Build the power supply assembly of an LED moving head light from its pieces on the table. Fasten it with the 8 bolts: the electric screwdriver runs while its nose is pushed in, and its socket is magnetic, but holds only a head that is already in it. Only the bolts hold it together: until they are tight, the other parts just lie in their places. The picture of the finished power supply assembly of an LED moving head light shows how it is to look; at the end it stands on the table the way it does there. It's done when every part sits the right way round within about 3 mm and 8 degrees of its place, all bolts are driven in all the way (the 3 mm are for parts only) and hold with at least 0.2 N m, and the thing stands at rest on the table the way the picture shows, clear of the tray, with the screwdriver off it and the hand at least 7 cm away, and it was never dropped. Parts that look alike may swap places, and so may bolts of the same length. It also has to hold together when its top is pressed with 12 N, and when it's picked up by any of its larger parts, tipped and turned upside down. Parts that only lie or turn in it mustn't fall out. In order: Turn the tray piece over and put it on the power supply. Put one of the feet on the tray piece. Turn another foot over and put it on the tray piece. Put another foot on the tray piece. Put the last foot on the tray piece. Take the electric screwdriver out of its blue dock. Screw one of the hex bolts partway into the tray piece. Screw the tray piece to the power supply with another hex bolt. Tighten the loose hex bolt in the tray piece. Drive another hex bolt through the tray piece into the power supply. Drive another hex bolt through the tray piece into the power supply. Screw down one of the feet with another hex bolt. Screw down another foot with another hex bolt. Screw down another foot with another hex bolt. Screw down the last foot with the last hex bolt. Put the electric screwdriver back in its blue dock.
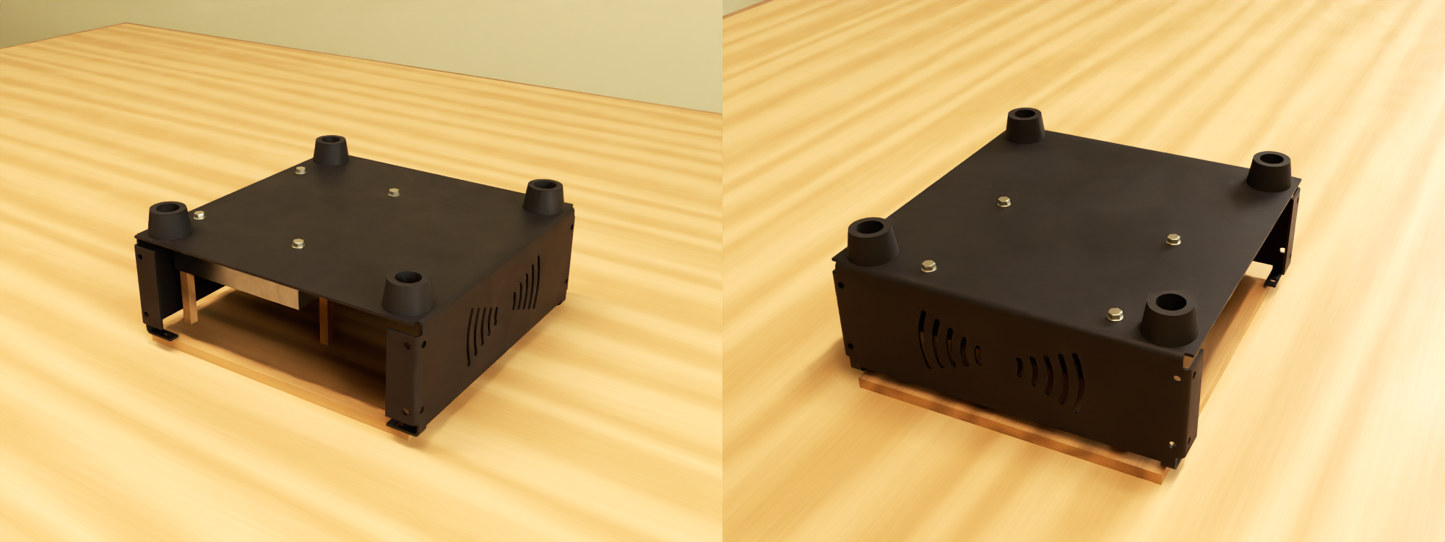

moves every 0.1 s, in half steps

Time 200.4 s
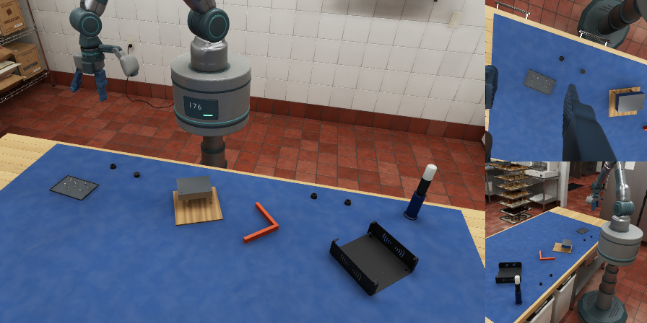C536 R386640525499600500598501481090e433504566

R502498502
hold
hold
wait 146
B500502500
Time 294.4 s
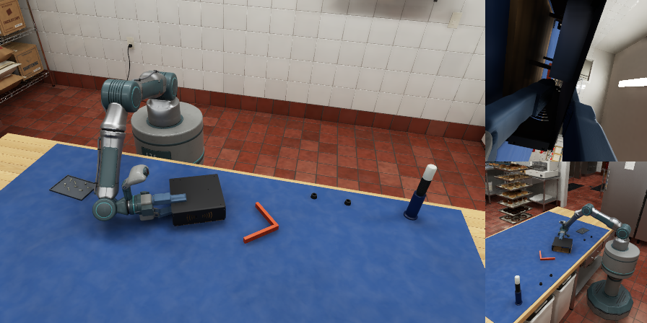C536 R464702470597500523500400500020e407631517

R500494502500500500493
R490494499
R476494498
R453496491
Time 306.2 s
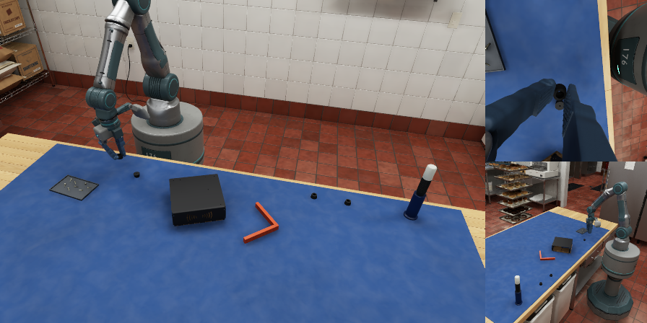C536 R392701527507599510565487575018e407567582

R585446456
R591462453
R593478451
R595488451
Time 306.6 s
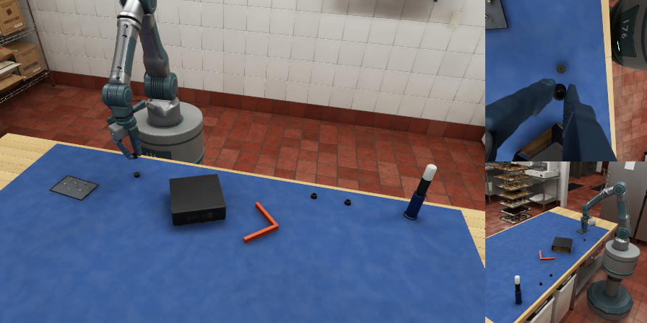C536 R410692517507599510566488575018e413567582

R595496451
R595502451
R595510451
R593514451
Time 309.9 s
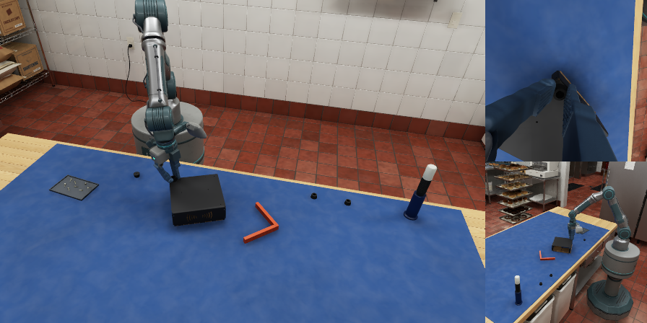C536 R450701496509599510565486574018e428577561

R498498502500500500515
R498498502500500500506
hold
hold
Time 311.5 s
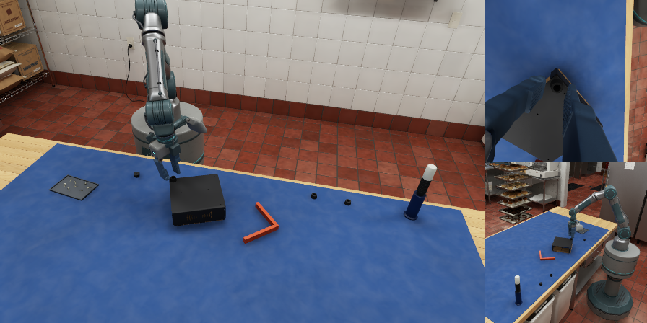C536 R451696496509599510565487574033e427575564

hold
hold
hold
hold
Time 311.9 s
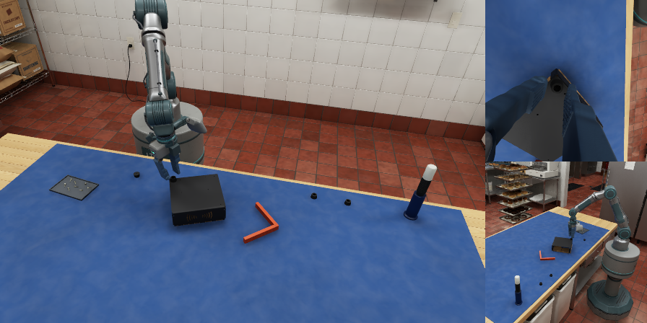C536 R450696496509599510566487574030e427575564

hold
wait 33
R491492507500506502500
R481486512500518502500
R466478521498532504500
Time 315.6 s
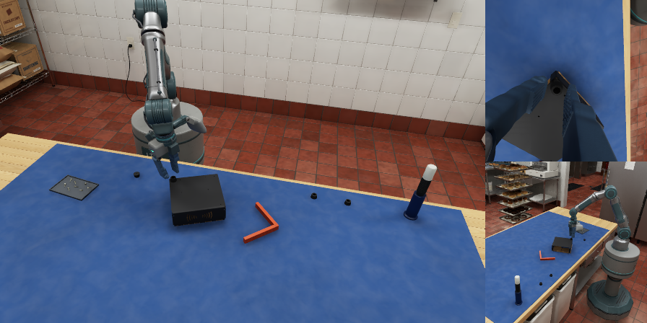C536 R449694498509599510570487570030e427574566

R453472527497544508500
R444474535499550508500
R440480538499554508500
R438486538499558510500
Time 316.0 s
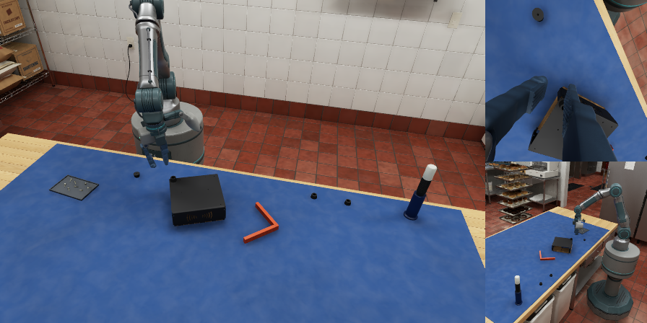C536 R438690504506600505591492541030e422569576

R440492538499558510505
R440504538499558508500
R438518538497558506500
R442538538497556506500
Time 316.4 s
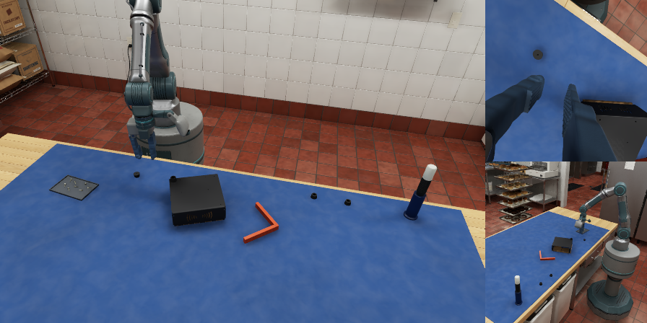C536 R425691512503600502600497498034e418566584

R446560539497552506497
R452574533497544506500
R461578528497538506500
R472566519498528504500
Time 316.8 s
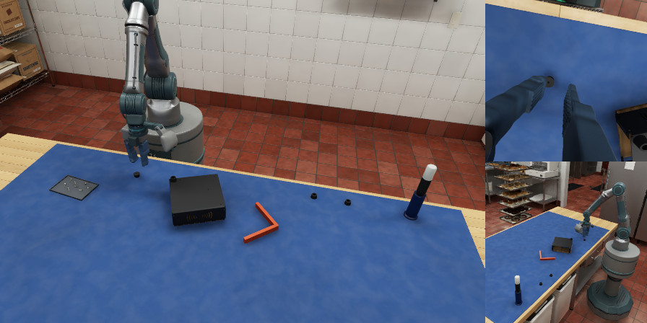C536 R415706519500600500593500464032e416568579

R479548514498518502500
R487524509498510502500
R496506504
hold
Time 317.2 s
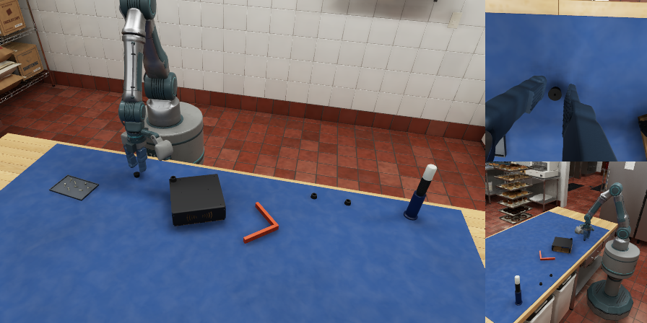C536 R412713521500600499590500456032e415570574

hold
R500498502
hold
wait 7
R500504502
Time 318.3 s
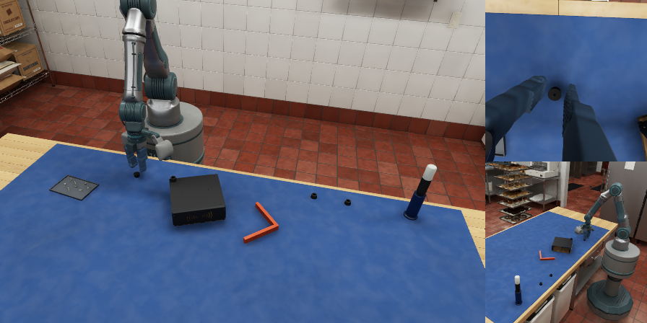C536 R412713521499600499590500456031e415570574

R498516502
R496526502
R496528504502500500500
R498520504500500500503
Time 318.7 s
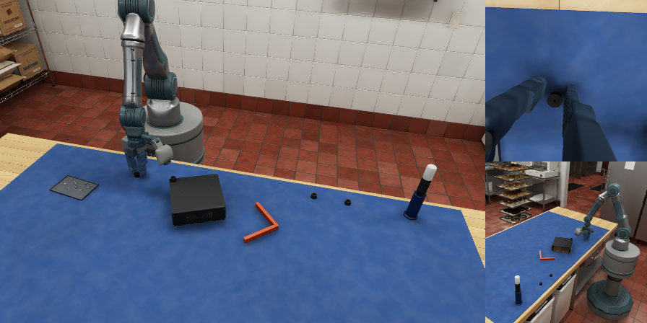C536 R411719521499600500590500456031e414572569

R496508504
hold
R498496502500500500496
R500496500500500500480
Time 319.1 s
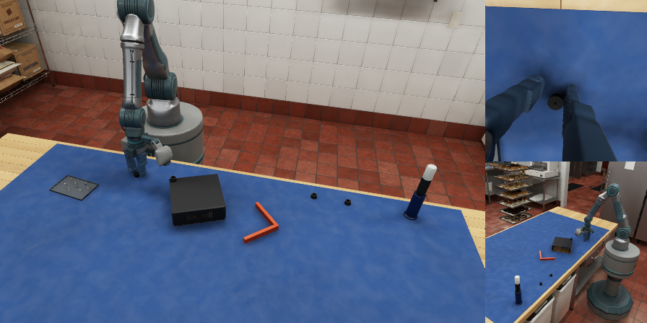C536 R411719521499600499590500456034e414572568

hold
hold
R500500502
hold
hold
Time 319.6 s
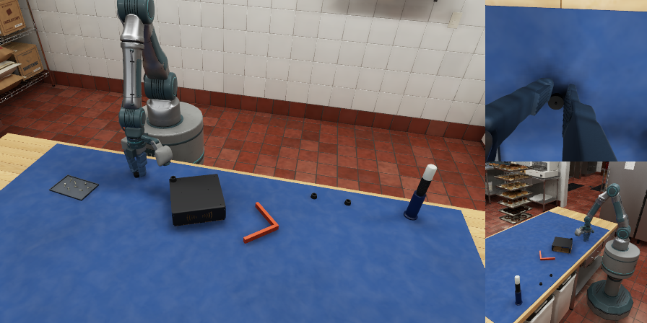C536 R411719521499600499590500456021e414572568

R500498502500500500490
hold
hold
hold
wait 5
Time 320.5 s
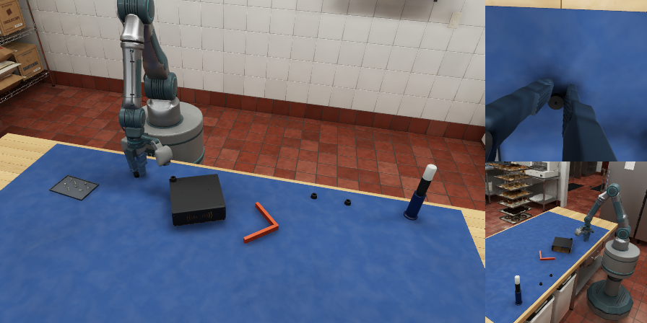C536 R411719521499600499590500456021e414572568

R500498502502500498500
R500494502511500495500
R502492504519500490500
R502488504532500485500
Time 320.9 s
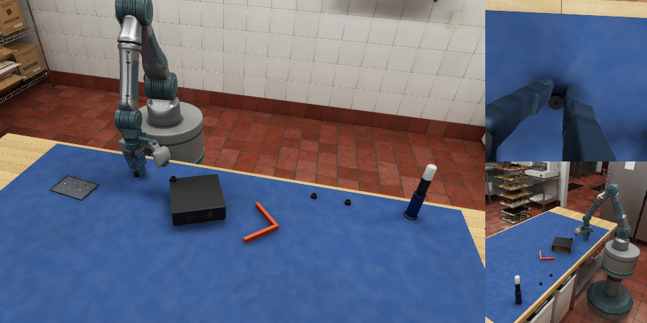C536 R411718521504599509590500456021e413573566

R502486504540500480500
R502484504547500477500
R502484504549500477500
R502486504549500477500
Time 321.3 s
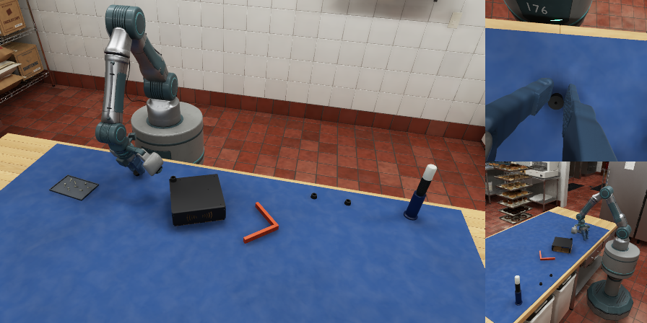C536 R411715522520589541590501456021e408581554

R502488504549500475500
R499490506549500475500
R500492504549500477500
R502494502548500479500
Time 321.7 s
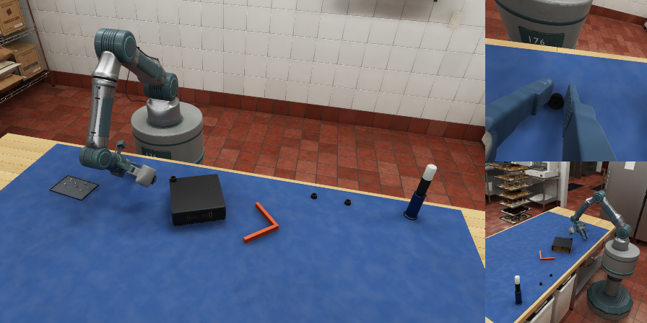C536 R411714522532568566590500456021e402596538

R500494502544500478500
R500496502534500483500
R500496504523500488515
R500498504513500495500
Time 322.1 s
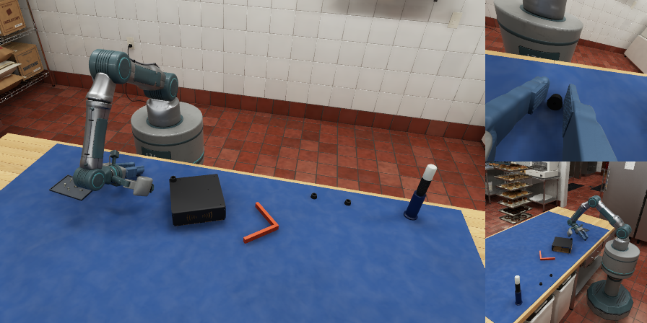C536 R411713522539545580590500456027e398610528

R500498502
R502498502502500500491
R504498502500500500497
R504500500
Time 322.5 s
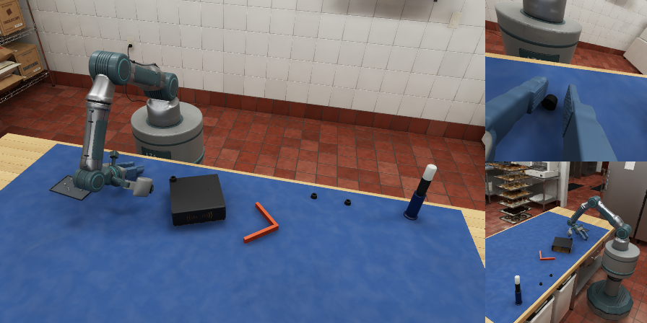C536 R411713522539543581590501456029e398611528

R506502499
hold
hold
hold
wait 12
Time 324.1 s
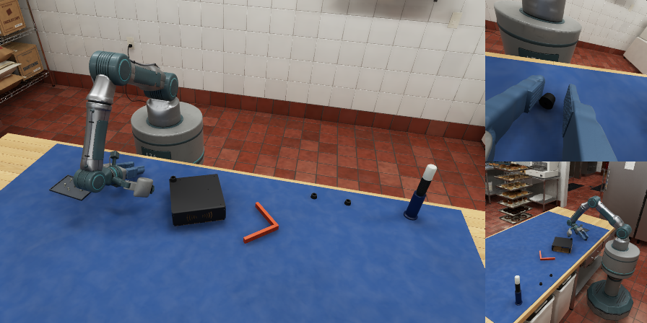C536 R411713522539543581590501456034e398611527

hold
R502502502496502500500
R502502504489508505500
R501504506481516512500
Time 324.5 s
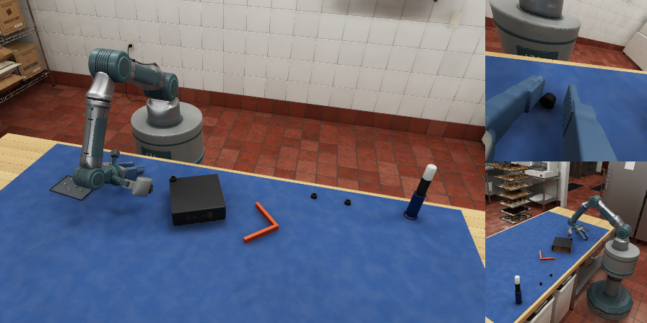C536 R411714522541548578588501452034e398609529

R499506508470522517500
R497504508464526520500
R495504508459524526500
R497504506459518528500
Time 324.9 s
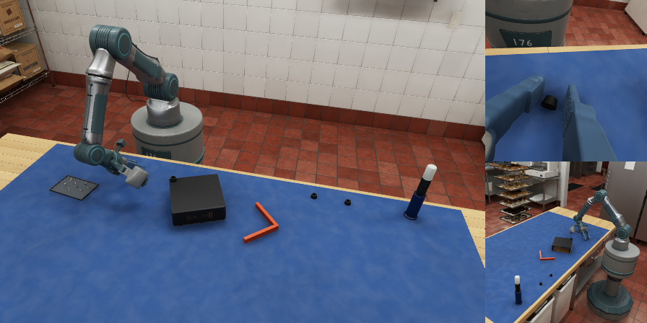C536 R411715524543572554578500438034e397594541

R498504502457510532500
R498506500456502536500
R498506500456500536500
R498508498458500536500
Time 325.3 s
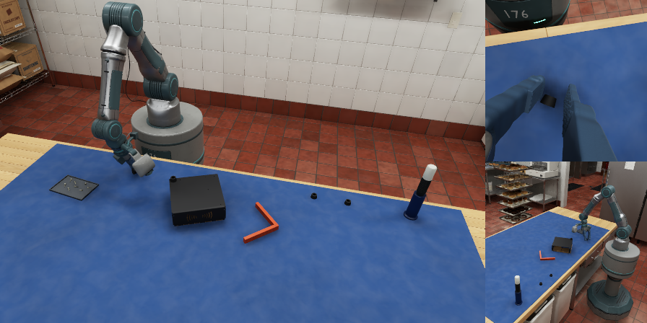C536 R411717523523594527577500436034e405580557

R496510498458500536500
R496510496463498532500
R496506496469498525500
R496502498478500518493
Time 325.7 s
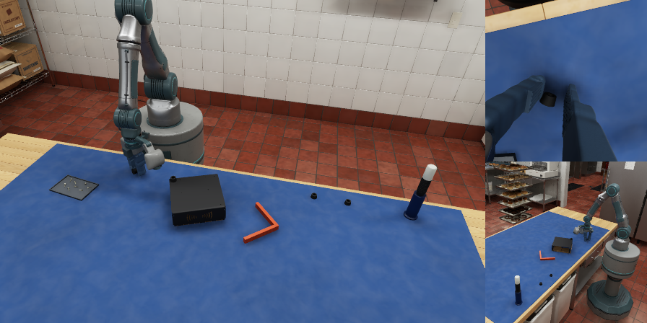C536 R410719522502600503577500436034e412573567

R496500502
R498498504496500504500
hold
R500498504500500500487
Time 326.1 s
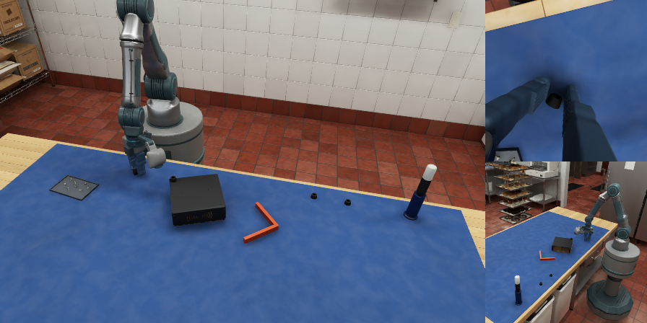C536 R410719522500600499577500436021e413572570

hold
R498498502
hold
R500498502500500500492
